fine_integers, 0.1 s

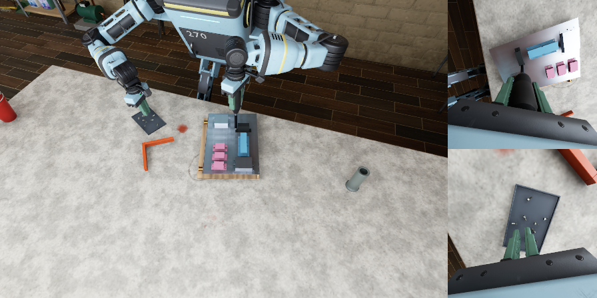R 456 -175 41, 1 13 -99, 100 -1 0, 11. L 432 240 197, 0 1 -100, 97 -23 0, 37. Base. Camera 1094 458 857, -55 -23 -81, -34 94 -3
45616,-17453,4129,-21686,-21435,-1469,1071,43154,24014,19670,-24579,-19494,-43,3721,0,0,0

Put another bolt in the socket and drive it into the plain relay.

45522,-18419,4038,-19782,-23929,-505,1071,43128,24001,19791,-24581,-19499,-48,2735,1,-14,0
